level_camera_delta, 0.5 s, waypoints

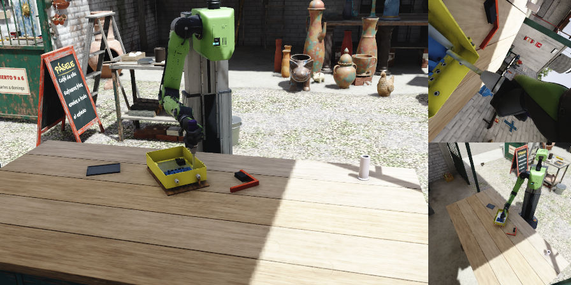R -129 633 1612, -38 13 -92, 92 13 -36, 0, tips 36 64 103, 20 35 73, 6 35 72, -9 30 67. Base. Camera 1590, -1 37 93, 100 3 0

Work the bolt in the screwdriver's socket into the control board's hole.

R501499502501500500500t497510494i501509478m500509480r499513485
